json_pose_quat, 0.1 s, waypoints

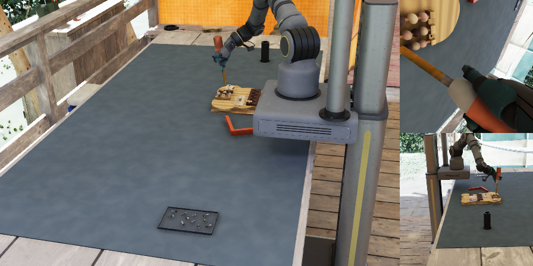R 437 -359 164, 86 -21 -48, 12 97 -21, 0, tips 56 80 66, 17 27 70, 4 21 58. Base. Camera -47 1532 831, 25 -85 -46, -97 -26 -4
{"arm": {"position": [0.437, -0.359, 0.164], "rotation": [0.498, -0.002, 0.859, -0.121], "gripper": 0.000, "thumb": [0.056, 0.080, 0.066], "index": [0.017, 0.027, 0.070], "middle": [0.004, 0.021, 0.058]}, "base": [0.000, 0.000, 0.000]}

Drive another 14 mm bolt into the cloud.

{"arm": {"position": [0.455, -0.271, 0.164], "rotation": [0.424, -0.017, 0.890, -0.167], "thumb": [0.054, 0.080, 0.068], "index": [0.017, 0.026, 0.062], "middle": [0.005, 0.025, 0.051]}}
